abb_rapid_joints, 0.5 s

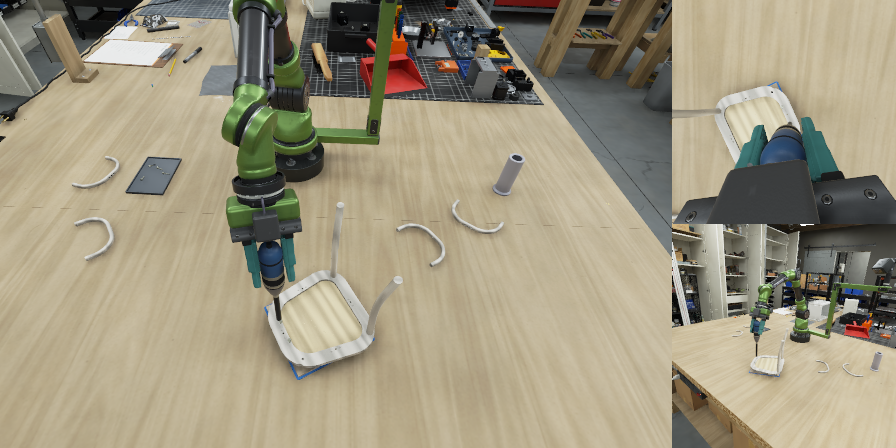R joints 9 22 12 90 -14 54 -28, 519 26 198, 36 9 -93, 26 -96 1, 39. Camera 835 110 656, -68 1 -73, -2 100 3
MoveAbsJ [8.5,22.5,12.1,90.2,-14.1,53.8,-27.6], vmax, fine, tool0;
g_MoveTo 39.1;

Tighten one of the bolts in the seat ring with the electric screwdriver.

MoveAbsJ [8.4,22.5,12.1,92.1,-13.6,51.6,-26.7], vmax, fine, tool0;
g_MoveTo 28.9;
